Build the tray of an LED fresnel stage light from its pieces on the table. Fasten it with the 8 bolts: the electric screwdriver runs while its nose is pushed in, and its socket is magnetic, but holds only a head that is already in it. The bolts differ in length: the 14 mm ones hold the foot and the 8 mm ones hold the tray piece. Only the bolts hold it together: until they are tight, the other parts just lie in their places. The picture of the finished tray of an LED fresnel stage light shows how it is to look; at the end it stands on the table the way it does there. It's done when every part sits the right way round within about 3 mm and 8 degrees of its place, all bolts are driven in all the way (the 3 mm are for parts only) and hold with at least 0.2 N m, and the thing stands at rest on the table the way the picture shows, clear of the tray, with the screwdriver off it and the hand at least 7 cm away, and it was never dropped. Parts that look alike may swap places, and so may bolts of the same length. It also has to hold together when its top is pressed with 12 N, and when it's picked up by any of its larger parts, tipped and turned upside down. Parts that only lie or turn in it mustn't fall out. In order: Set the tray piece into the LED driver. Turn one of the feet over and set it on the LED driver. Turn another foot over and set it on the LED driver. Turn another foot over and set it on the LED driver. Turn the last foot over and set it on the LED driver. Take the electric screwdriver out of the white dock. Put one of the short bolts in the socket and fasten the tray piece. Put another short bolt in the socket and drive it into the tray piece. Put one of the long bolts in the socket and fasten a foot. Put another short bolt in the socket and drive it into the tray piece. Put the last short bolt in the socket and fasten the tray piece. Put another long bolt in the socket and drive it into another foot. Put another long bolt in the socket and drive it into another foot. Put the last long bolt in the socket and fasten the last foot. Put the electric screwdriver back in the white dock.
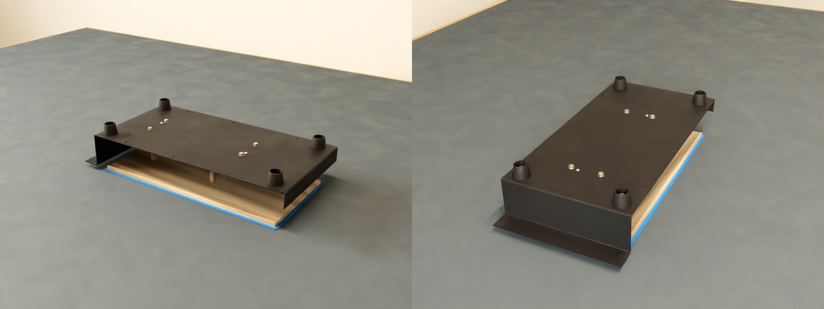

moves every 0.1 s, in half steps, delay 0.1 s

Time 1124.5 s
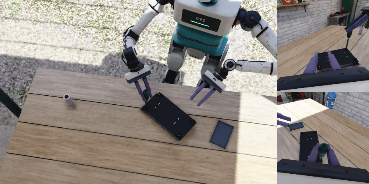C563 R500860422536568436412502453031e476859526 L562864418431542441434499575040e681825448

R500502500
R500502500
hold
R499500498
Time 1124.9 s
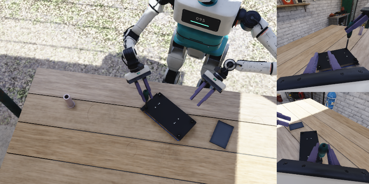C563 R500861422536568436412502453031e476860526 L562864418431542441434499575040e681825448

R499502498
hold
R500502500
hold
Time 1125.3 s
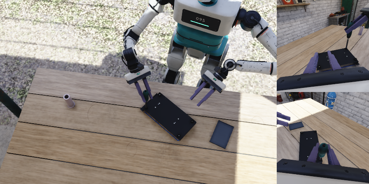C563 R500861421536568436412502453031e476860526 L562864418431542441434499575040e681825448

R501502502
hold
R500504500
R500506500
